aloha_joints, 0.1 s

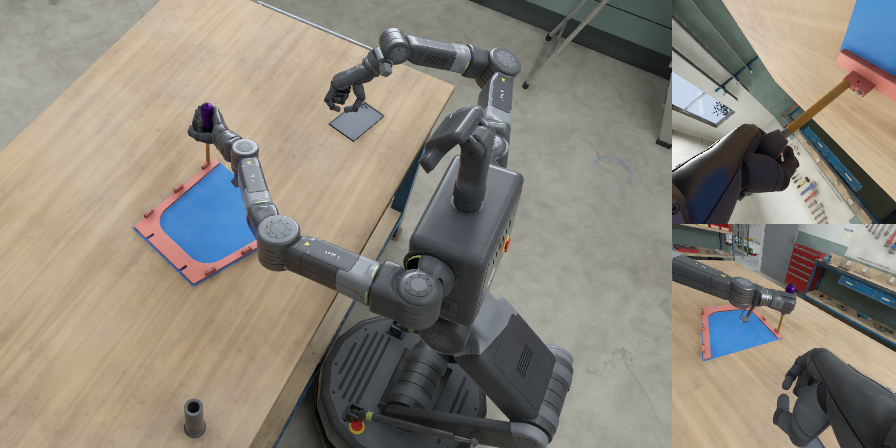R joints 85 80 -63 115 101 -63 21, 449 -277 193, -12 33 -94, 94 35 0, 0, tips 17 36 106, 19 58 108, 7 44 74, -10 40 66, -21 39 60. L joints 90 2 -96 51 -3 -26 1, 794 -58 153, 97 23 -9, -22 97 14, 0, tips 36 -63 103, 20 -35 71, 5 -34 71, -9 -30 67, -21 -29 65. Torso joints 192. Base. Camera 1 1078 1631, 17 -57 -80, -89 -43 12
[1.574, 0.030, -1.675, 0.890, -0.050, -0.452, 0.021, 0.00, 0.036, -0.063, 0.103, 0.020, -0.035, 0.071, 0.005, -0.034, 0.071, -0.009, -0.030, 0.067, -0.021, -0.029, 0.065, 1.490, 1.388, -1.091, 2.010, 1.765, -1.102, 0.365, 0.00, 0.017, 0.036, 0.106, 0.019, 0.058, 0.108, 0.007, 0.044, 0.074, -0.010, 0.040, 0.066, -0.021, 0.039, 0.060, 0.192, 0.000, 0.000, 0.000]

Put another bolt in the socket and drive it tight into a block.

[1.571, 0.025, -1.678, 0.893, -0.053, -0.479, 0.018, 0.00, 0.034, -0.065, 0.102, 0.021, -0.044, 0.057, 0.005, -0.043, 0.058, -0.010, -0.041, 0.053, -0.020, -0.040, 0.047, 1.491, 1.386, -1.091, 2.007, 1.765, -1.104, 0.364, 0.01, 0.017, 0.036, 0.106, 0.018, 0.058, 0.108, 0.007, 0.044, 0.074, -0.010, 0.040, 0.066, -0.021, 0.039, 0.059, 0.192, 0.000, 0.000, 0.000]
